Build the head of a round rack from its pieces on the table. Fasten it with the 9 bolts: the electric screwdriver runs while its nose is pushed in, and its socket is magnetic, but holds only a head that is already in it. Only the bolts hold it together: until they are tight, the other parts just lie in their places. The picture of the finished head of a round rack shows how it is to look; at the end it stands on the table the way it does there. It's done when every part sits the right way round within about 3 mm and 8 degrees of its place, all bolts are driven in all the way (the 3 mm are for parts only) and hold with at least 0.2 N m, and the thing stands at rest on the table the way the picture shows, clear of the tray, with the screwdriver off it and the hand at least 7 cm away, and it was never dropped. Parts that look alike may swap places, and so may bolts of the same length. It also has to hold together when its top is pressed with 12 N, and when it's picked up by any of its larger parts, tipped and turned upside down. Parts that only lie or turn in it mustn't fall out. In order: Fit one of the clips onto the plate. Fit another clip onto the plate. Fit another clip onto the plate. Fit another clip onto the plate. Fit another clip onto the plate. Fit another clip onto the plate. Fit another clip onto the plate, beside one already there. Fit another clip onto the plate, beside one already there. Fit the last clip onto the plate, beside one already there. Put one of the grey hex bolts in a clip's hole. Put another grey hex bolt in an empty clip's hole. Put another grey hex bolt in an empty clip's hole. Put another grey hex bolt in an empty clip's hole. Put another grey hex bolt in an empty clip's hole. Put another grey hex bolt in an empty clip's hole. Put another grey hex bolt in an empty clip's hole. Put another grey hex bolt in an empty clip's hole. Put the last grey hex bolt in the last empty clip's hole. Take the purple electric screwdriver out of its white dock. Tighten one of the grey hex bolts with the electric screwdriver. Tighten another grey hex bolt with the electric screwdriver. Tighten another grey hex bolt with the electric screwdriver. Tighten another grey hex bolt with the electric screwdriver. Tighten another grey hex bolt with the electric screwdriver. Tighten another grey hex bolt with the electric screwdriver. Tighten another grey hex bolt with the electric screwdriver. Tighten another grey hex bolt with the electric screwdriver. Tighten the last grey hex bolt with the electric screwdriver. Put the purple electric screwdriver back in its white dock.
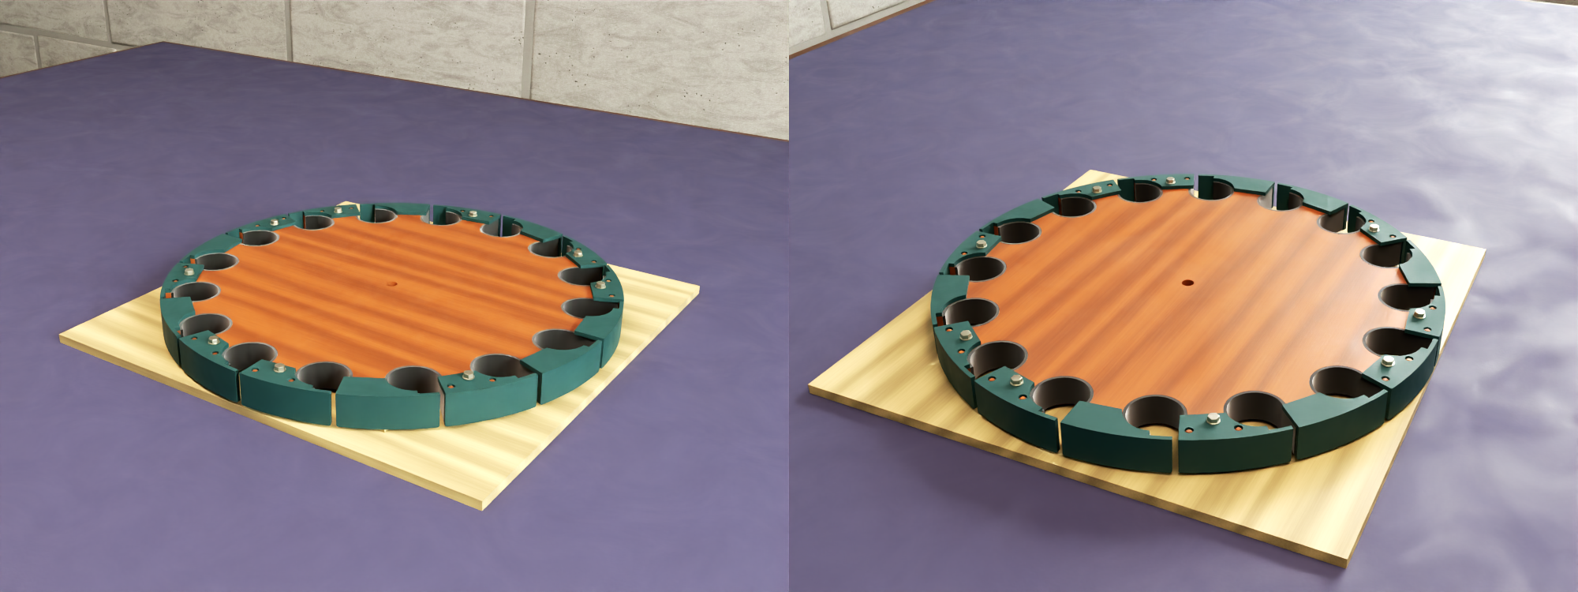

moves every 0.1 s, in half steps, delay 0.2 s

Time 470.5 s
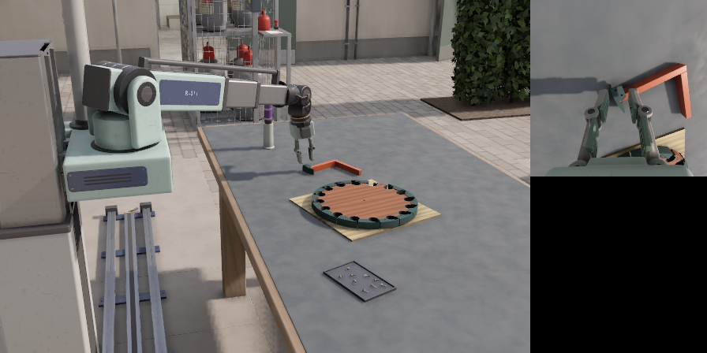C521 R533669725510599507594488533029e512608703

R502518504489468513500
R503516501
hold
hold
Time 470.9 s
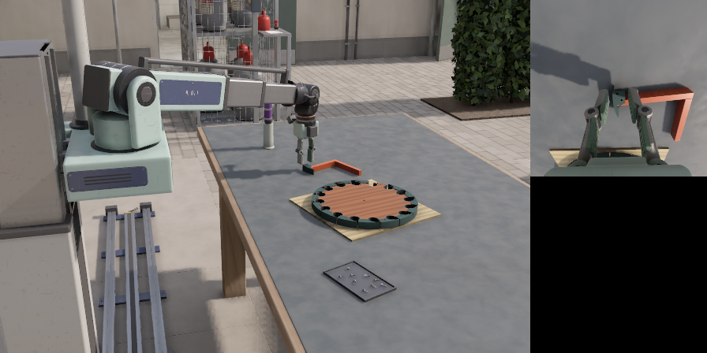C521 R533671725500600500584500554029e517609708

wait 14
R500500500500498500500
R498504501
R497508499
R497510499
hold
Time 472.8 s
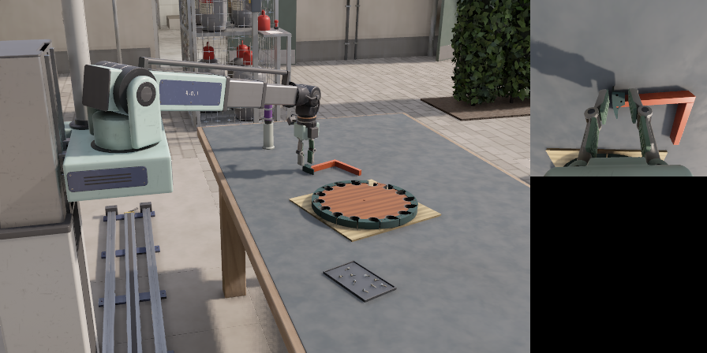C521 R533672725500600500584500555029e518610708

R500504500
R500502500500500500489
hold
hold
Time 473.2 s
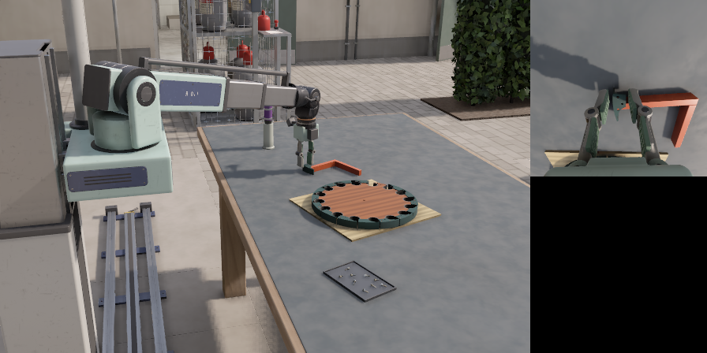C521 R533673725500600500584500555029e517611708

R500500500500500500497
hold
hold
hold
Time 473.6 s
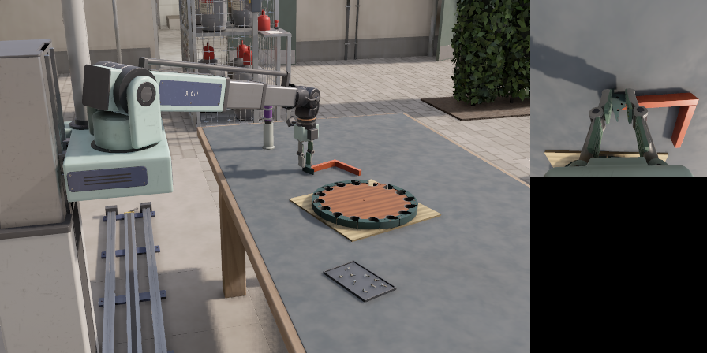C521 R533673725500600500584500555020e517611708

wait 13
R500498500
R496480497
R495460491500504500500
R503442480500522500500
R518436470500544500500
R535444460498564501500
R549454457498574501500
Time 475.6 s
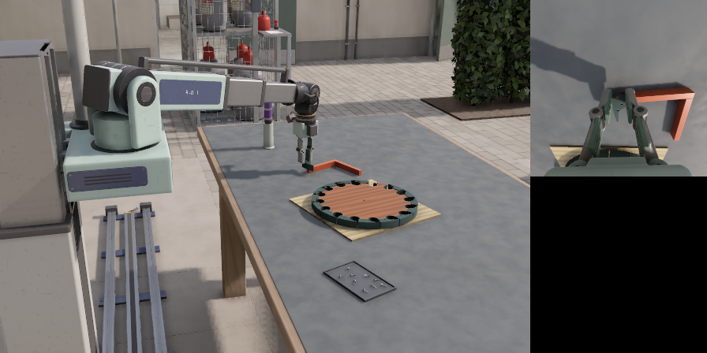C521 R533666723500600500587500549020e517604705

R559464454498580501500
R564472454500582500500
R566478450500584500500
R568482449500582500500
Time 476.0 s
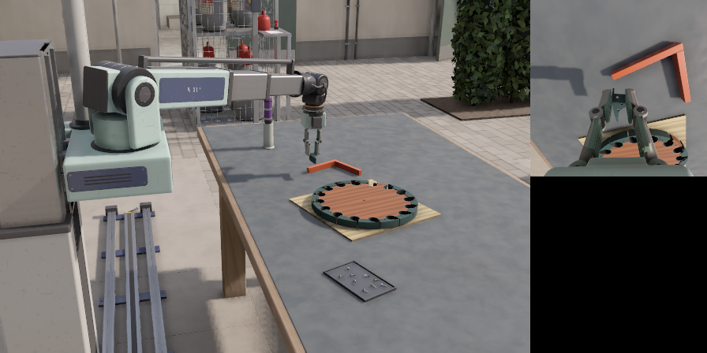C521 R540659717500600499600500510020e525598699

R570484448499582498500
R572486449497582499500
R574488448497584499500
R576490447500584500500
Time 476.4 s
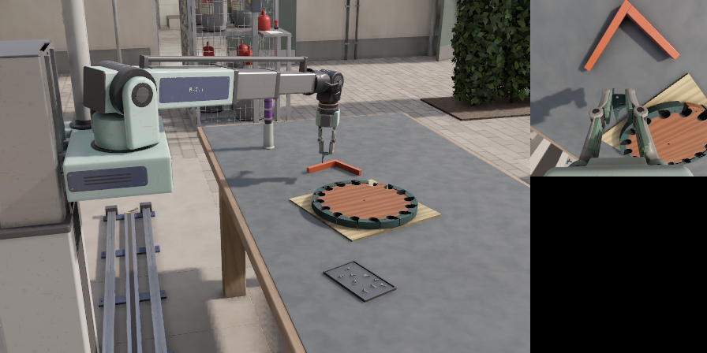C521 R552656709500600500593500463020e535596692

R577494449500582500500
R577494449499582498500
R575498450499582498500
R572500449499582498500
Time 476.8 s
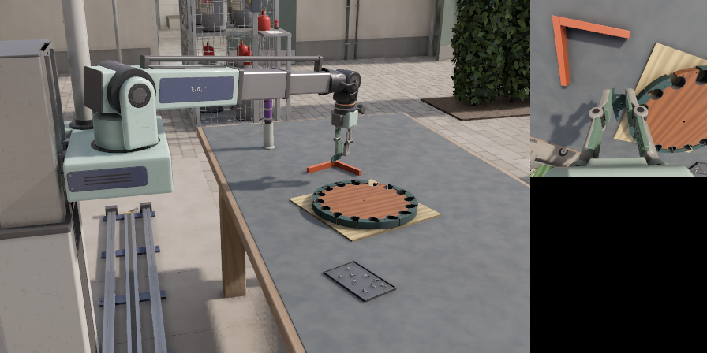C521 R564654700499600500566500425020e547595685

R570502448499582498500
R568506449499582498500
R568510449497584499500
R568514449500584500500
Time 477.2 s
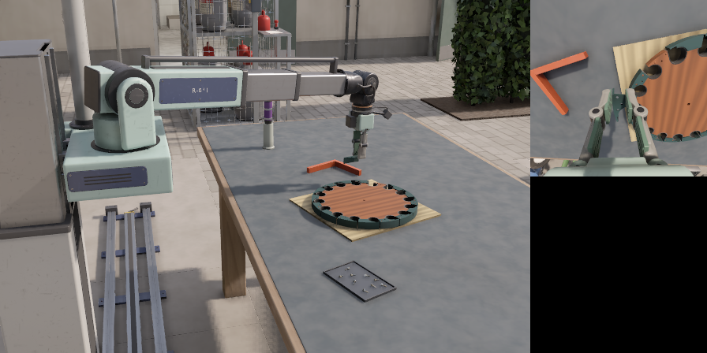C521 R576654692500600499524499403020e557595678

R566520450500584500500
R563528452499580498500
R551542456499570498500
R536558462499556498500
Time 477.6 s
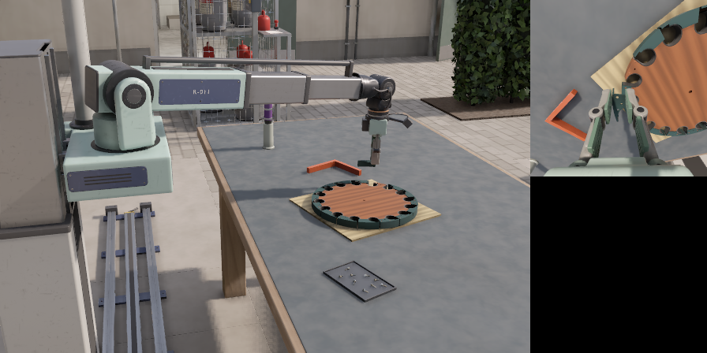C521 R588657684499600499477499403020e568598671

R519562472500536500500
R506556481
R500538491
hold
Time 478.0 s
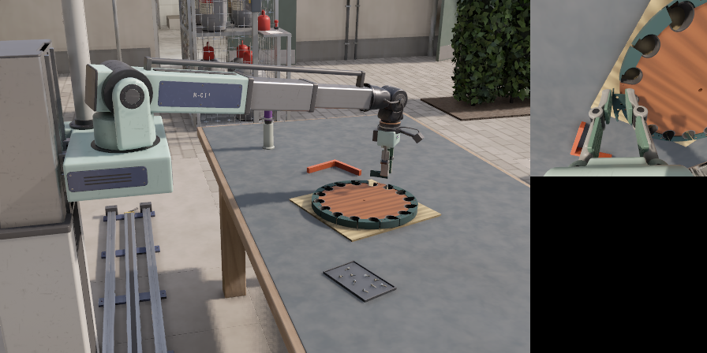C521 R594666678499600499448499414020e572606667

hold
hold
hold
hold
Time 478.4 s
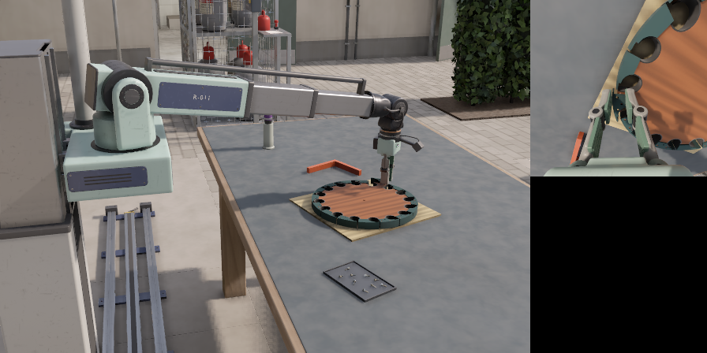C521 R594669677499600499447499415020e572608666

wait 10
R499500498
R498504496
R496506493501500502500
R496508493
R497508495
R499508498
R500508500
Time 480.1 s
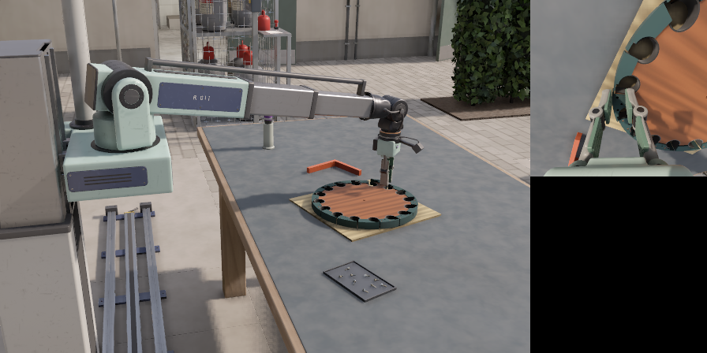C521 R593670676499600499447499415020e572609665

R500506500
R500504500500500500515
R500502500500500500504
hold
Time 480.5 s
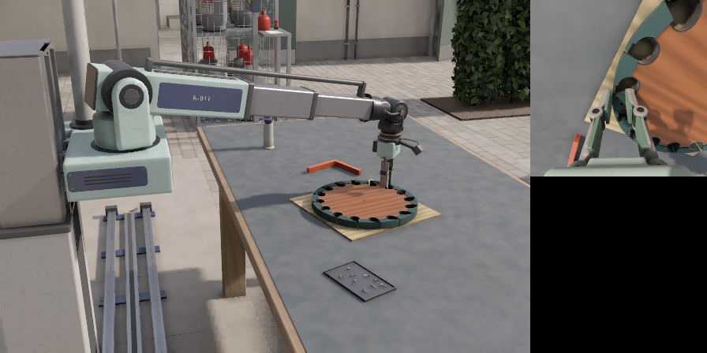C521 R593671676498600499447499415020e572610665

hold
hold
hold
hold
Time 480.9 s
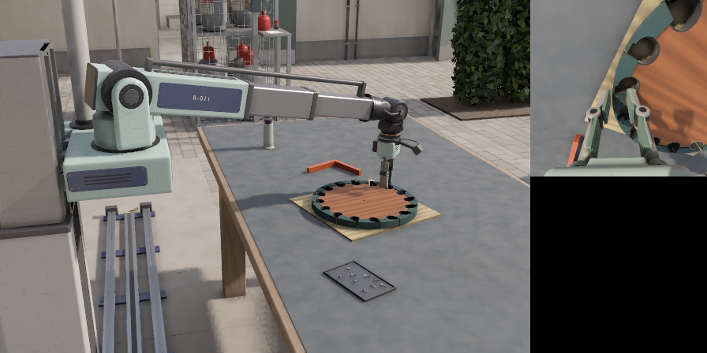C521 R593671676498600499447499415024e572610665

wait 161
R500498500
R497484499
R495462496500502500500
R488446474500514500500
R479442445500528500500
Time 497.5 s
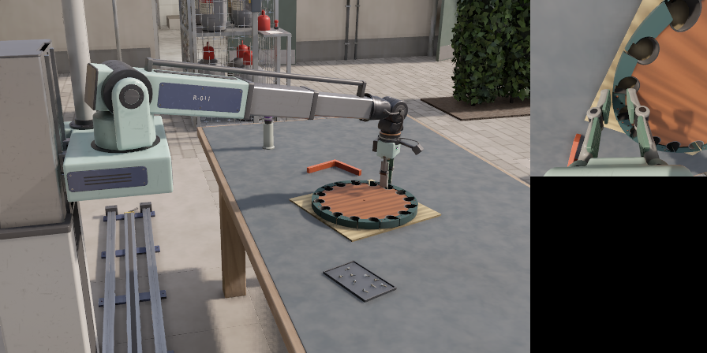C521 R593669676498600499447499415024e571608665

R468450413500544500500
R457462393500558500489
R452472380499564498500
R451478374499566498500
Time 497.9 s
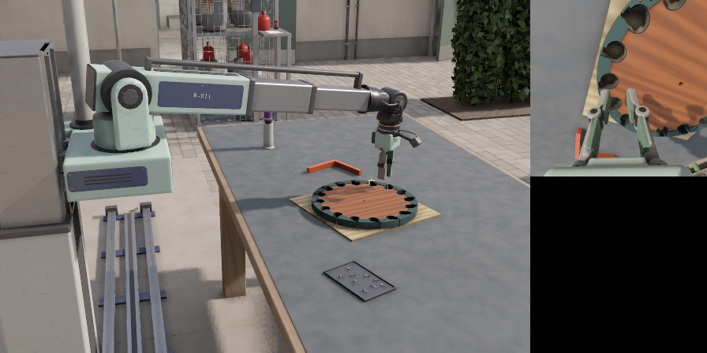C521 R589661664498600500431499428023e566600654

R454482370499566498500
R454488370498566501500
R458492373498566501500
R457496375498564501500
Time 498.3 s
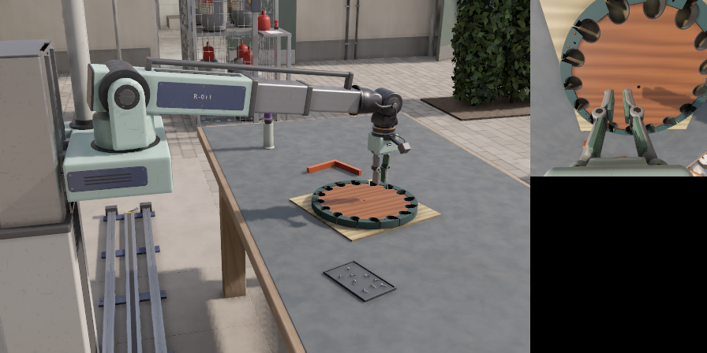C521 R581657643499600500409499459013e557597635

R455500376499564498500
R453504377499562498500
R453506377500562500500
R454506379500562500500
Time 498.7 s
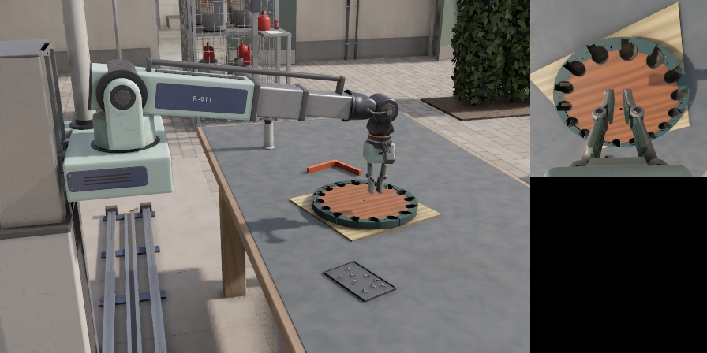C521 R574657622500600500400500495013e549597617

R456508378498562501500
R455510376497564499500
R454514375497564499500
R451516374500564500500
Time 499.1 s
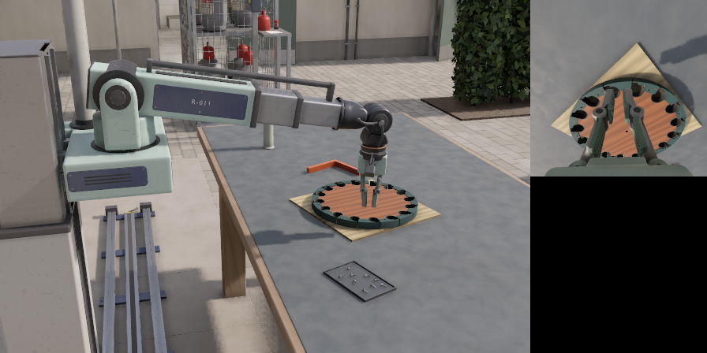C521 R566658602500600500405499530013e541597599

R449516373500564500500
R446518372500566500500
R449524373498568501500
R452532376498568501500
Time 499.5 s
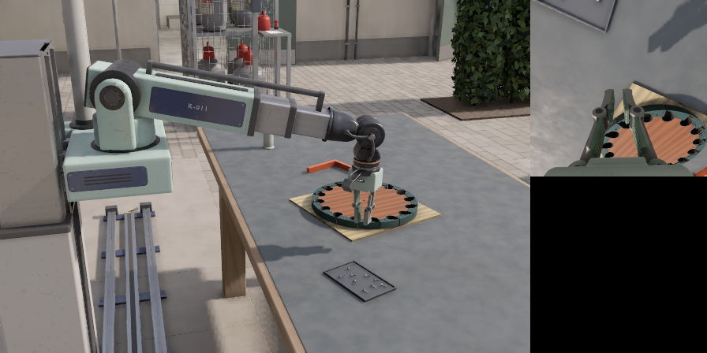C521 R558661581500600501422499563013e533599582

R460544390497560499500
R467554406497550499500
R477556437498532501500
R488552466
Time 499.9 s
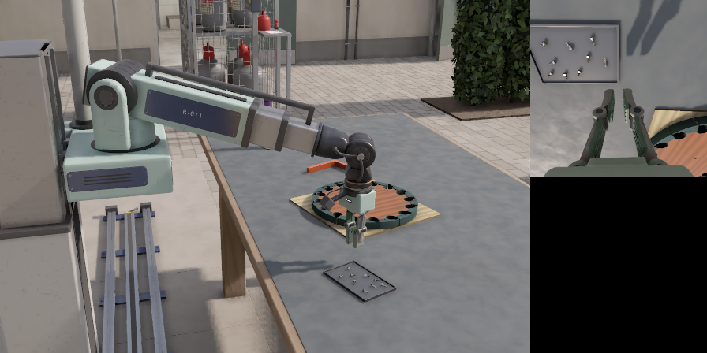C521 R550668562500600501449500586013e526605566

R496536489500506500500
R499520498
hold
hold
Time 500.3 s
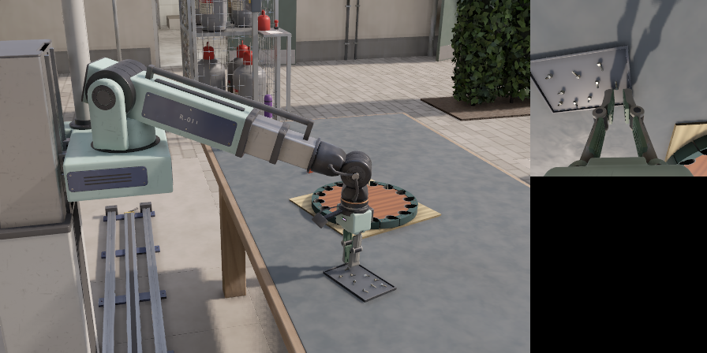C521 R549674557500600500456500590013e525611563

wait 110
R501504497500494500500
R503510496500484500500
R504512495500484500500
R506508494
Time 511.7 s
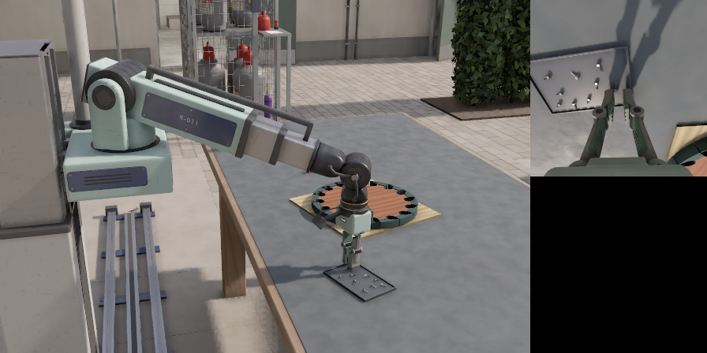C521 R549675557500600500454500589013e525611563

R505502493
R503500494
R502500495
R503500496
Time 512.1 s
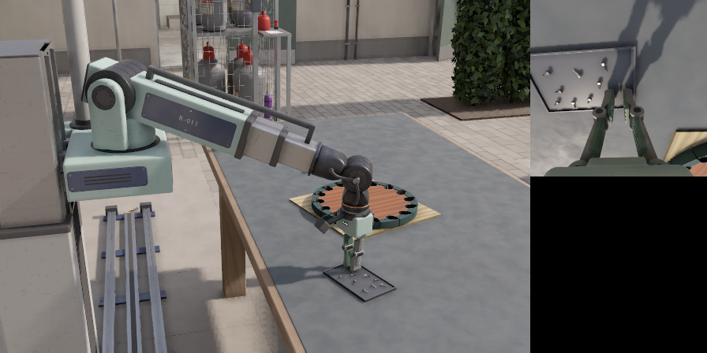C521 R550676556500600500449500586013e526612562

R502500499
R498500501
hold
hold
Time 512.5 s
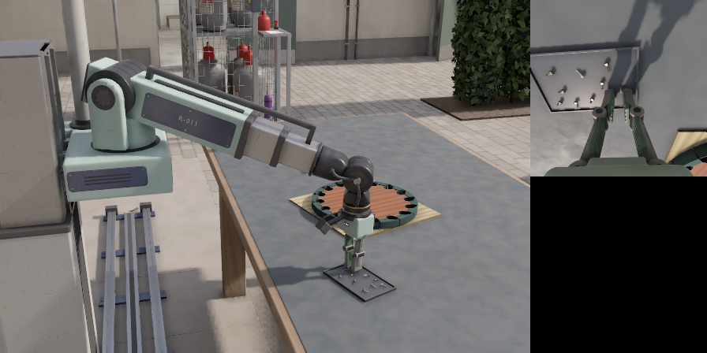C521 R550676556500600500449500586013e526612561

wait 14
R501502502500498500500
R500504504499496498500
R498508505501494497500
hold
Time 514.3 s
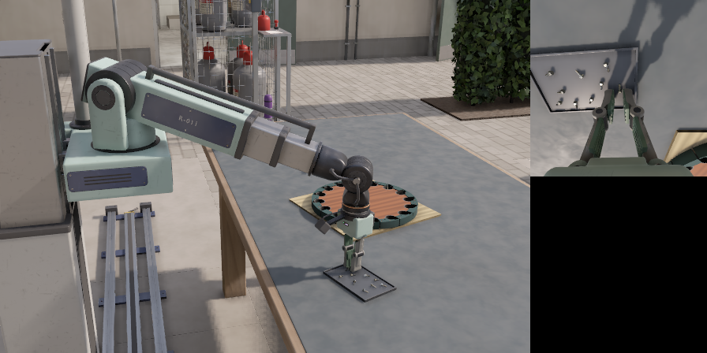C521 R550676556500600500449500586013e526612562

R499504503502498499487
R500500500500500500500
R500500500
R500500500
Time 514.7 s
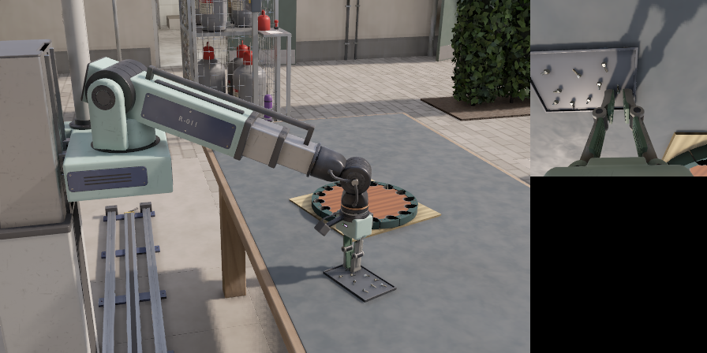C521 R549677557501600501447500585006e525613562

hold
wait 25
R501490502
R500472504
R507450517505498497500
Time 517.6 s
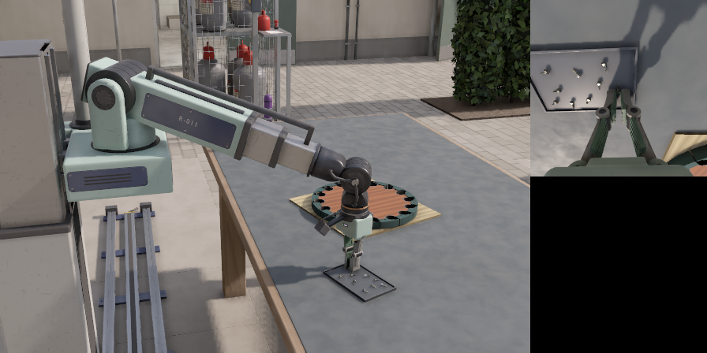C521 R550677557501600501447500585006e525613562

R517434539516492491500
R529430569527488483500
R538436593538484477500
R539444609542482472500
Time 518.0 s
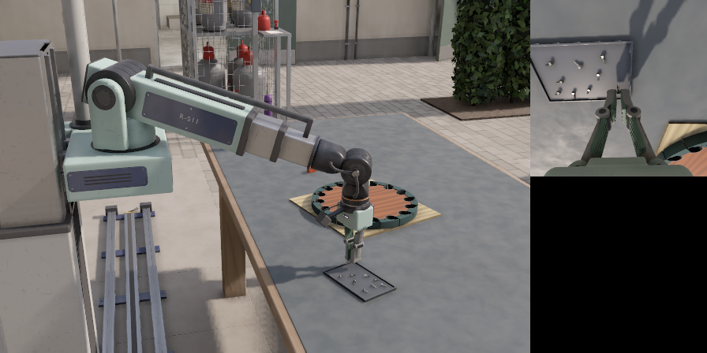C521 R551669560504600505445498584006e525605563

R537454614544482471500
R532462621543482470500
R528468626543482470500
R521472630542482468500
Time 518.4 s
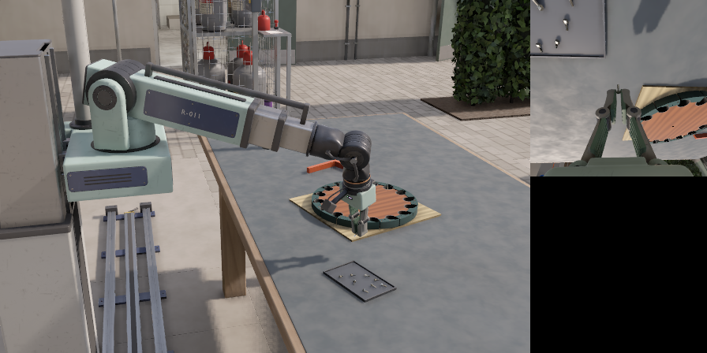C521 R557660578516595528436489576006e523601568

R515476631542484468500
R501480632543484465500
R485486631542486464500
R467490627540486464500
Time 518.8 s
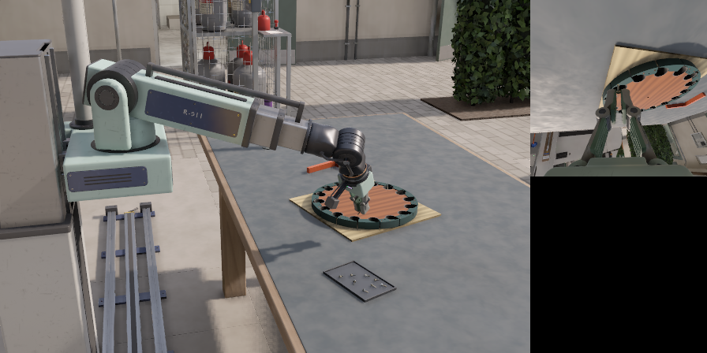C521 R561655599528582551427484566006e519604575

R454492623539488463500
R442496619539490463500
R429502616538490461500
R421512614540490460500
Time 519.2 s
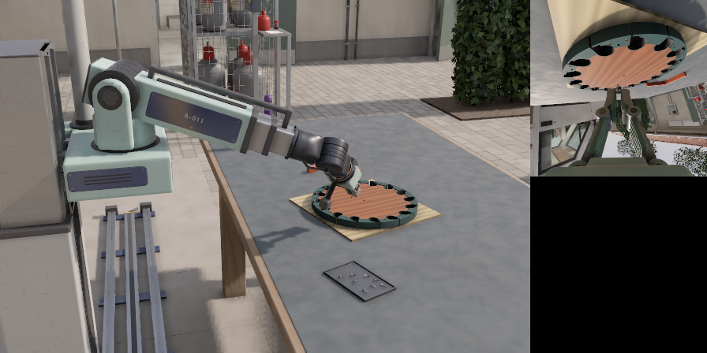C521 R556654620538561569419487556006e508612583

R419524610540492460500
R424540599536494462500
R432556580528496468500
R448566556520498478500
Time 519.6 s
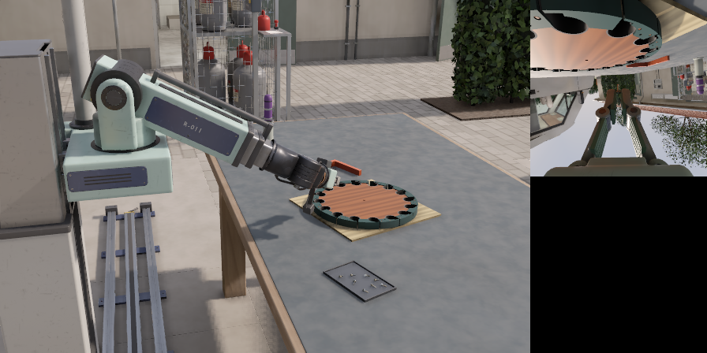C521 R544655640545535582413494550006e494626593

R467566532
R485550515504498495500
R496530505
hold
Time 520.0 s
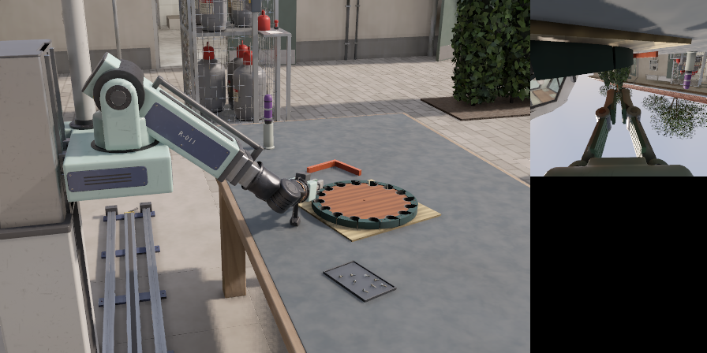C521 R536665649548519586413499549006e489640598

hold
hold
hold
hold
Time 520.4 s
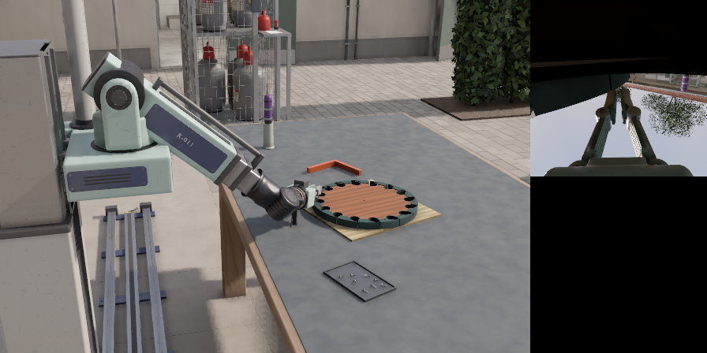C521 R536668649547519586412499548006e489641598

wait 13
R502502499501500502500
R504504498502500504500
hold
R502504499
R500504500
R500506500
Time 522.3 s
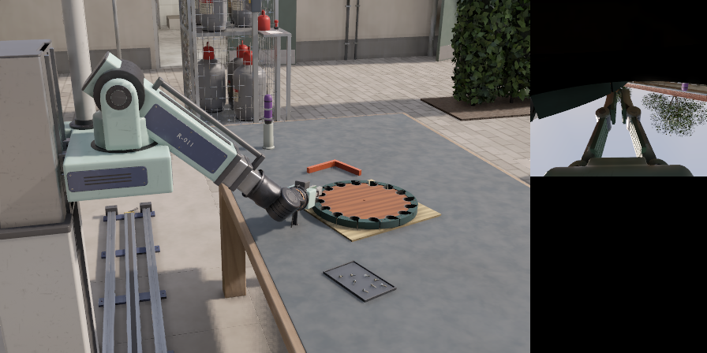C521 R536668649546519586412498548006e490642597

R500510500
R500512500
hold
hold
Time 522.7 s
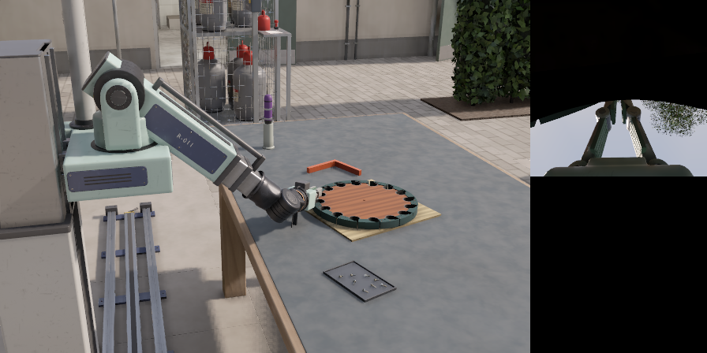C521 R536670649547519586412498548006e490643597

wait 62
R500500500500500500514
R500500500500500500507
R501500502
hold
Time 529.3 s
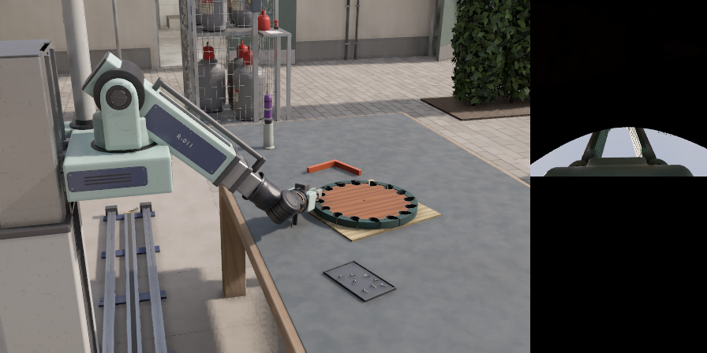C521 R536670649547519586412498548006e490643597

hold
R501484497
R503466494
R514448476498502501500
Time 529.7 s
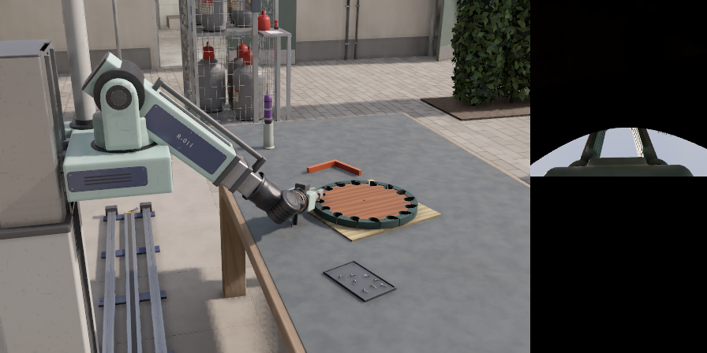C521 R536670649547519586412498548013e490643597

R530442454495504503500
R545448425493508504500
R558456402494510506500
R561468391494510506500
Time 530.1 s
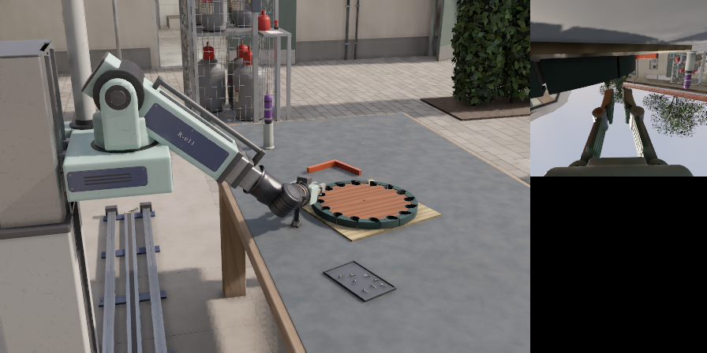C521 R539662644547521586413498549013e492634593

R561478387492510507500
R554486382491510505500
R546490377491512505500
R535494373491512505500
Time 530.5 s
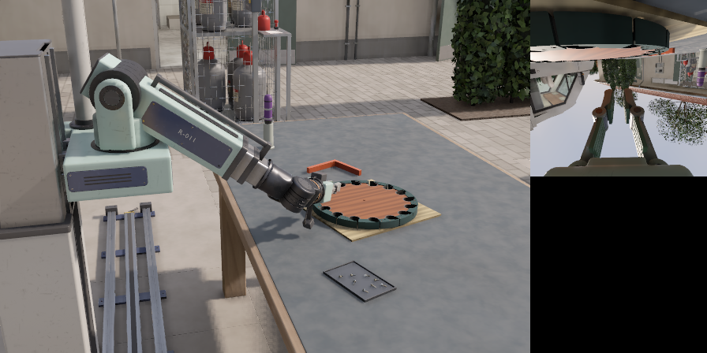C521 R548657627551526582416497554013e498628580

R527496374493512504500
R517500372493512504500
R509504372493512504500
R501508369491512505500
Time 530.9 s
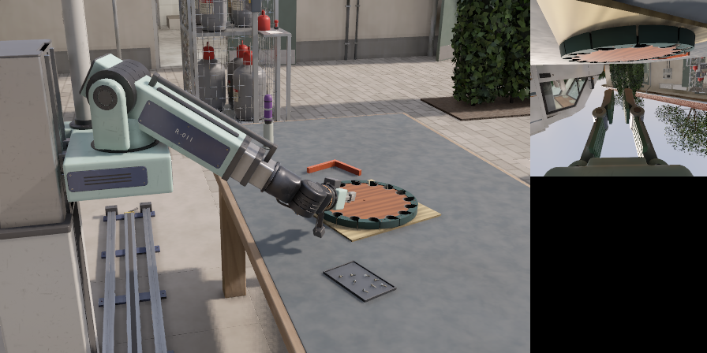C521 R554656606555531577419497559013e501626565

R492512370492512507500
R482514371493512504500
R472516374493512504500
R461520375493512504500
